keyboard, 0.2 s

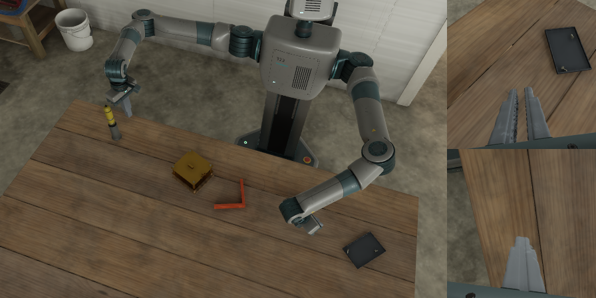R -378 1252 1039, 0 100 0, -59 0 -81, 0. L 397 1353 588, 55 81 18, 46 -11 -88, 12. Base. Camera 1468, 2 82 57, 100 -2 0

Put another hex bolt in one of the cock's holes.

L> d40 f6 s18 i2 e1 l3
